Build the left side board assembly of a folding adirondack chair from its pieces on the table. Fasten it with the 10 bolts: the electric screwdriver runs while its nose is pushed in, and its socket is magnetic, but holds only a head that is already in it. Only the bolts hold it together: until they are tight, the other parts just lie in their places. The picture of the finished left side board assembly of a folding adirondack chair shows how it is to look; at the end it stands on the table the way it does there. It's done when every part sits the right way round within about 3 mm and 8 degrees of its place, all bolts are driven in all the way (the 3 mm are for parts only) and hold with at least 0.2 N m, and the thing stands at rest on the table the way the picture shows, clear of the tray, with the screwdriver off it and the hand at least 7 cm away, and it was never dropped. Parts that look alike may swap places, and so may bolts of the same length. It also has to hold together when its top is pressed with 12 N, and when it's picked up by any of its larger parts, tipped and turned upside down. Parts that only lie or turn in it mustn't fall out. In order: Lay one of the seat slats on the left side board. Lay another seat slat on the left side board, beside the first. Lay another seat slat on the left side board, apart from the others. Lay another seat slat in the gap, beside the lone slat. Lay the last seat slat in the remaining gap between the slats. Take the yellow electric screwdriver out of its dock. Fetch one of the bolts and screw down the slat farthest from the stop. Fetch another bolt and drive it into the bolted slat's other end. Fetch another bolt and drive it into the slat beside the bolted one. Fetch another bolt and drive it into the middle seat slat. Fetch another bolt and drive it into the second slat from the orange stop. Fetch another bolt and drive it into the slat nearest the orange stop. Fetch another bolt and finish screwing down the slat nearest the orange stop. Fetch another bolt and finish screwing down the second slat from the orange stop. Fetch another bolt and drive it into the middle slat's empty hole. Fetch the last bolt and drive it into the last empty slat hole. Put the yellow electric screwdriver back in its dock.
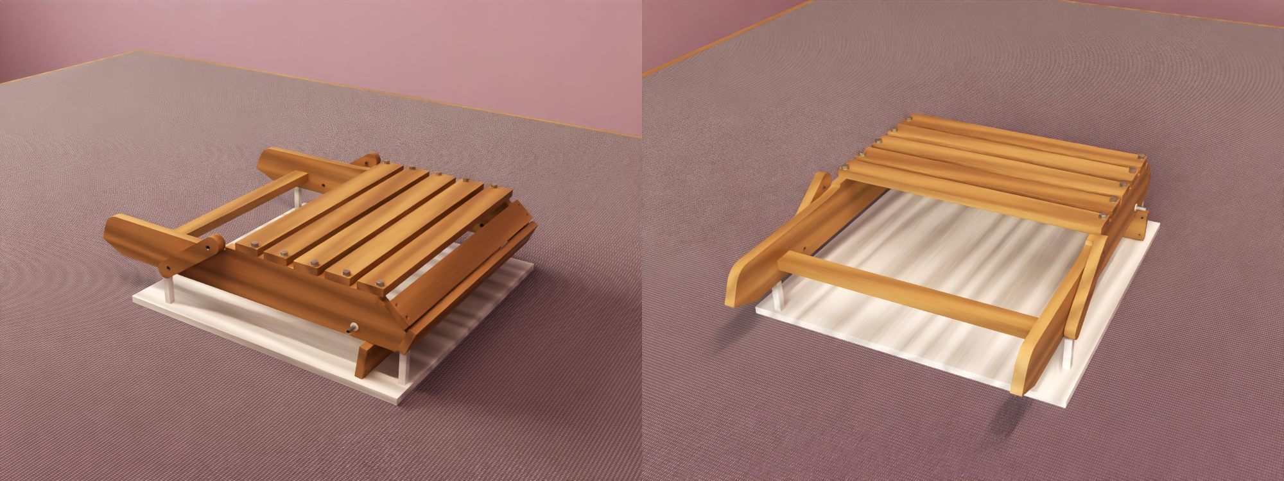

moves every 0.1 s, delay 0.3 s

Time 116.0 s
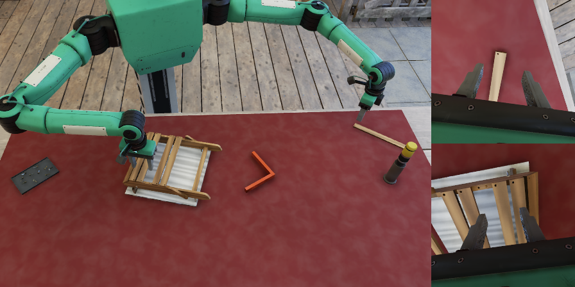C550 R441755436500600500402500521050e348700448 L656766507500600500558500581060e606700585

R499456495
R498462496e504482498
R497472498
R497481499
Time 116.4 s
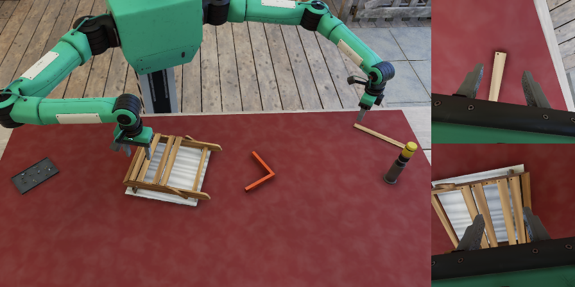C550 R441736433500600500402500521059e349693447 L656766507500600500558500581060e606700585

R498491500
R499496500
hold
hold
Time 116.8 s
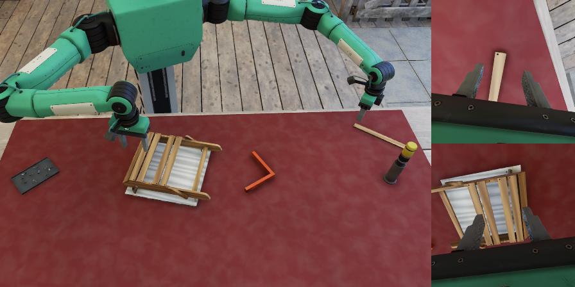C550 R440725432500600500402500521059e349687447 L656766507500600500558500581060e606698585

hold
hold
R499499500
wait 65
L499499500500500500487
L501501499
L503505497500500500479
L505511494
